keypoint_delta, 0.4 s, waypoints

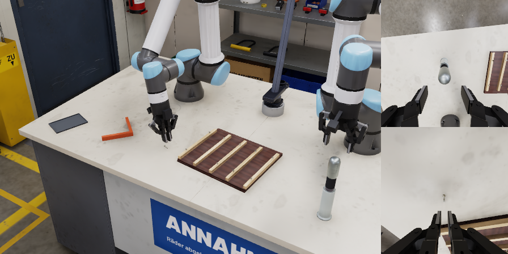R -114 965 1458, 16 97 -21, 79 0 61, 12. L 421 734 1058, -1 100 1, -78 -1 62, 63. Camera 1026, -1 54 84, 100 2 0

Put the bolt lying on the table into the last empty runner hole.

R466549542541473450540473451 L500500500500500500500500500
